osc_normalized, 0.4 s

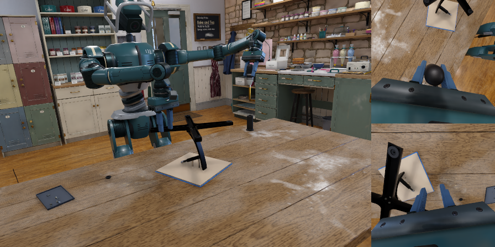R 592 -90 240, 0 0 -100, 22 -98 0, 34. L 428 490 374, 12 -42 -90, -96 -29 0, 34. Base. Camera 1445 -481 515, -84 47 -27, 50 86 -6

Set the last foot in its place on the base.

[0.000, 0.000, 0.000, 0.000, 0.000, 0.000, 0.38, 0.000, 0.000, 0.000, 0.000, 0.000, 0.000, 1.00, -0.006, -0.377, 0.000]
